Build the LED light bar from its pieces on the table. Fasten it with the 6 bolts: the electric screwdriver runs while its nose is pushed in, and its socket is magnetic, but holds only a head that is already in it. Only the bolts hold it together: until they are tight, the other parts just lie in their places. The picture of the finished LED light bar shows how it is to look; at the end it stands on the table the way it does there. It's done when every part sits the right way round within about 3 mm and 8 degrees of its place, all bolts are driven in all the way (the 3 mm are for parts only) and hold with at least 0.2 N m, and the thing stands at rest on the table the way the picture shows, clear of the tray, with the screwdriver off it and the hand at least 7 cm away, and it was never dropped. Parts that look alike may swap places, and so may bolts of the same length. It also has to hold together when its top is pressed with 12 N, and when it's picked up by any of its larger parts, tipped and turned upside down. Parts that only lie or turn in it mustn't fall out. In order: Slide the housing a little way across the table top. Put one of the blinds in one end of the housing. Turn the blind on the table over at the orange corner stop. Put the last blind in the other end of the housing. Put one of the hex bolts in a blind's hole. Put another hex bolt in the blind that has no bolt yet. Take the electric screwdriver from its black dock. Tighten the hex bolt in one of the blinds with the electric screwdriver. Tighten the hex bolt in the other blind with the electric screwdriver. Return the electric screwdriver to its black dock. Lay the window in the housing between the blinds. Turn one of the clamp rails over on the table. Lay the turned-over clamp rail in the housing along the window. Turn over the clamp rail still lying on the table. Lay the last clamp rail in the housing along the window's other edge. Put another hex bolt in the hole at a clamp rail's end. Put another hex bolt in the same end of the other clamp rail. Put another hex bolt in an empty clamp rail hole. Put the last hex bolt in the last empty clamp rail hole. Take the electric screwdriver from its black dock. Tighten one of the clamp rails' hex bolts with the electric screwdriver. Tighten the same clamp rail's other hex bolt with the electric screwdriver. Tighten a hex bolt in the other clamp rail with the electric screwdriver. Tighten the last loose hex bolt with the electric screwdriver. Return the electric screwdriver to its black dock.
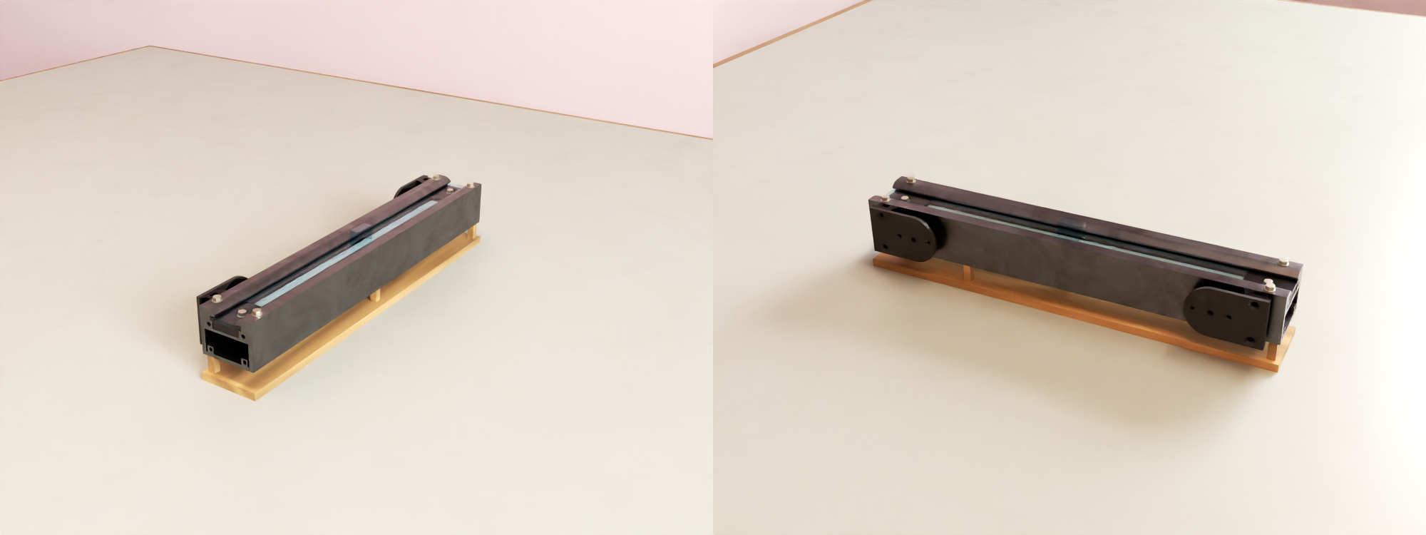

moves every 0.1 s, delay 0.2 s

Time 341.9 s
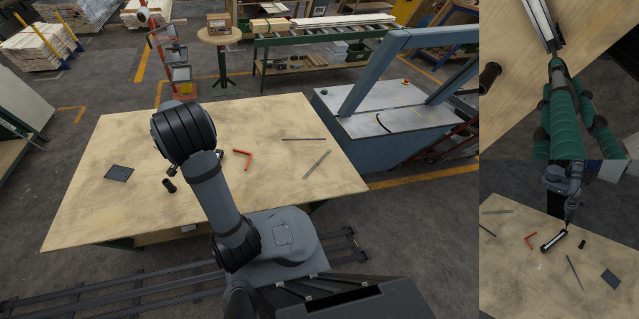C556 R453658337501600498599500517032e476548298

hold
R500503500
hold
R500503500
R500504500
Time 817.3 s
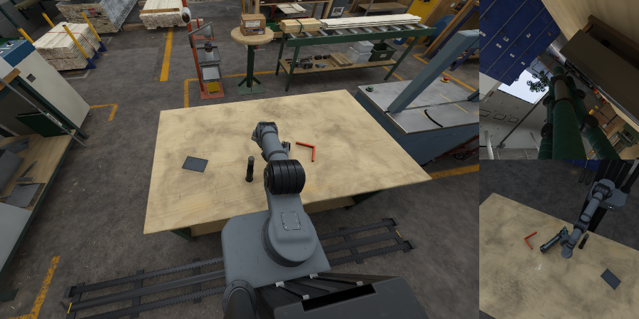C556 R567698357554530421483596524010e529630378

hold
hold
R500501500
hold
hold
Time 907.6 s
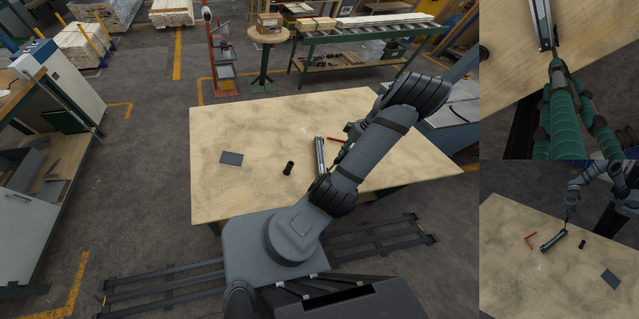C556 R628660368501600501591499542031e595552330

R501500500
R501500500
R500501500
hold
R500499500
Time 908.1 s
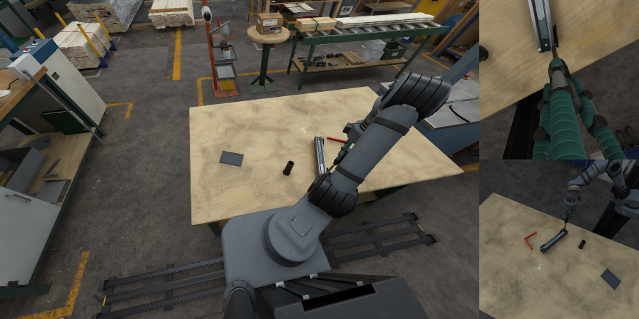C556 R628661368501600501591499542031e596553330

hold
hold
hold
hold
hold
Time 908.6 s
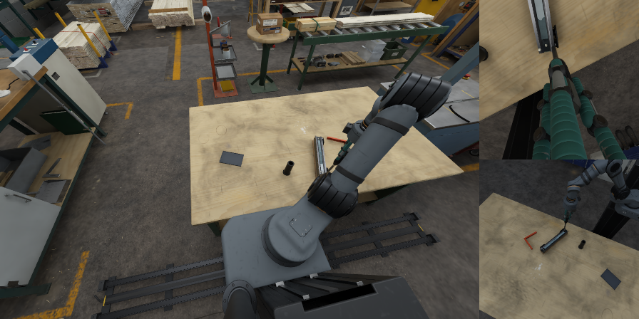C556 R628661368501600501591499542031e596553330

hold
hold
hold
hold
hold
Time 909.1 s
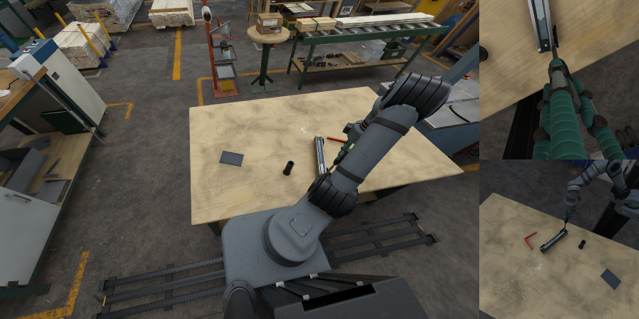C556 R628661368501600501591499542031e596553330

hold
hold
hold
hold
R499499499
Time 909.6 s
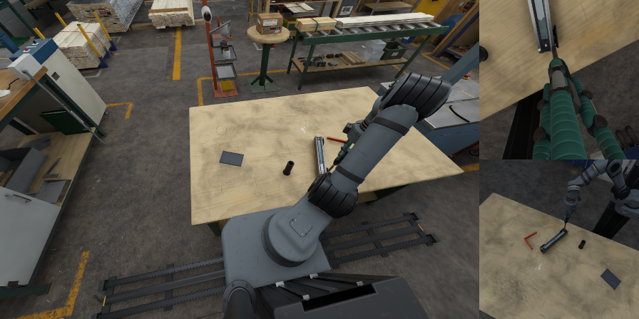C556 R628661368501600501591499542031e596553330

R498500500
R498501500
R499502500
hold
R499501500
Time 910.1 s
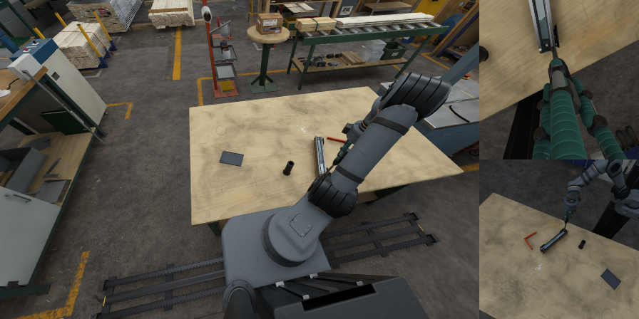C556 R628661368501600501591499542031e596553330

hold
R500502500
hold
R500502500
hold
hold
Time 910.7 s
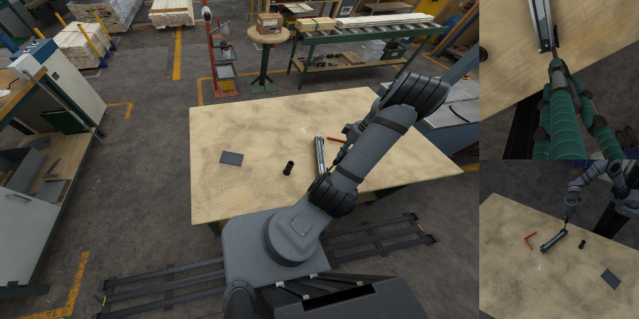C556 R628662368501600501591498542031e596553331

R500503500
hold
hold
hold
R500503500
hold
